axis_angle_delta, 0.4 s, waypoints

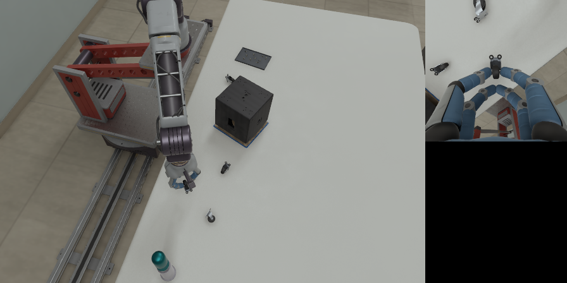R 564 -603 97, -3 5 -100, -72 -70 -2, 13, tips 18 -14 146, 18 15 146, -18 5 146, -18 -6 146. Base. Camera 780 -999 1001, -15 52 -84, 96 28 0

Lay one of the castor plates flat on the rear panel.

position: 0.7 2.0 4.6; rotation: 0.00 -0.06 1.00 29.7; gripper: 0.0; thumb: 0.0 0.8 -0.3; index: 0.0 -1.2 -0.5; middle: 0.0 -1.2 -0.6; ring: 0.0 1.1 -0.5
